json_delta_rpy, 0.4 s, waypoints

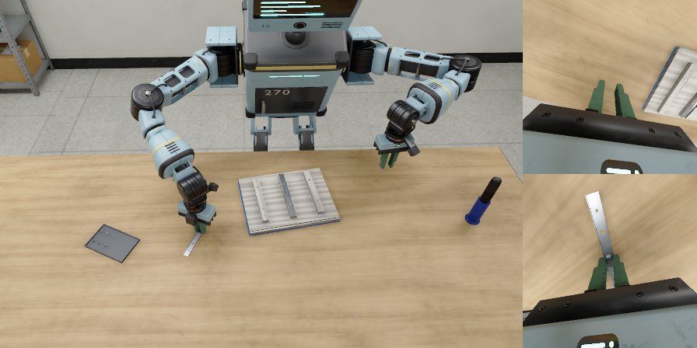R 564 -330 779, 0 0 -100, 42 91 0, 13. L 418 299 912, 0 0 -100, 14 -99 0, 20. Base. Camera 1347 -165 1871, -68 3 -73, 4 100 0

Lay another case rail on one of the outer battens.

{"right": {"position": {"x": -0.2, "y": 0.3, "z": -3.3}, "rotation": {"roll": 0.0, "pitch": -0.1, "yaw": 0.0}, "grip": 0.00}, "left": {"position": {"x": 0.1, "y": 0.0, "z": -0.1}}, "base": {"forward": 0.0, "left": -0.1, "turn_left": 0.0}}
